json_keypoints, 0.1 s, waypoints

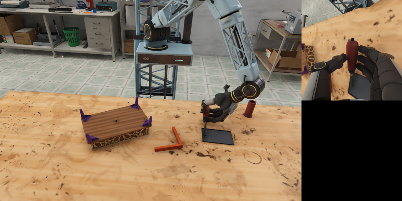R 491 301 61, -35 -50 -79, -4 85 -52, 29, tips 0 -26 175, 30 26 178, 0 27 178, -30 25 177. Camera 1359 60 702, -83 -6 -56, -8 100 2
{"arm": {"points": [533.0, 360.9, 155.6, 491.6, 279.9, 73.5, 489.7, 321.8, 47.8], "thumb": [0.0, -25.9, 175.0], "index": [30.3, 26.1, 177.8], "middle": [0.0, 26.6, 177.8], "ring": [-30.3, 24.6, 177.0]}}

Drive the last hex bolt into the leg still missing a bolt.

{"arm": {"points": [541.4, 360.0, 153.1, 499.5, 284.6, 67.9, 498.1, 314.4, 49.4], "thumb": [0.0, -7.1, 167.9], "index": [30.3, 16.9, 175.4], "middle": [0.0, 15.4, 173.8], "ring": [-30.3, 15.8, 175.0]}}
